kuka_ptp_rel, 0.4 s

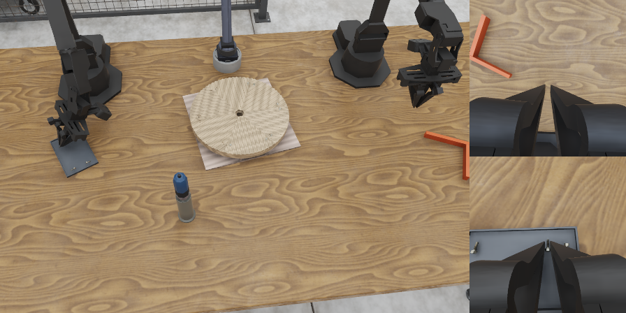R joints 12 -6 149 -52 41 -65, 311 -525 781, 24 -48 -85, -88 -47 1, 6. L joints 0 -7 103 0 78 0, 400 469 957, 10 0 -100, -1 -100 -1, 6. Camera 1031 -111 1744, -54 8 -84, 11 99 2

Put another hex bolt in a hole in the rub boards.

R: PTP_REL {A1 4.45, A2 -3.25, A3 -7.50, A4 10.94, A5 3.93, A6 0.56}
R: GRIP(0.0)
L: GRIP(6.3)
